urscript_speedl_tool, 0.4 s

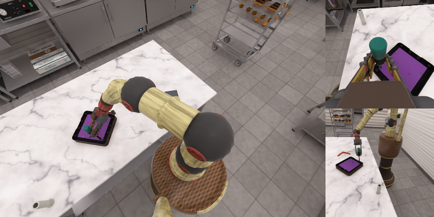R -446 846 295, -54 71 -45, -63 2 78, 33. Base. Camera 1042, 0 88 48, 100 0 0

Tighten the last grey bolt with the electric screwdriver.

speedl(in_tool([-0.002, 0.003, 0.003, 0.00, 0.00, 0.00]), a=5)
rq_move(216)
set_base([0.000, 0.000, 0.000])
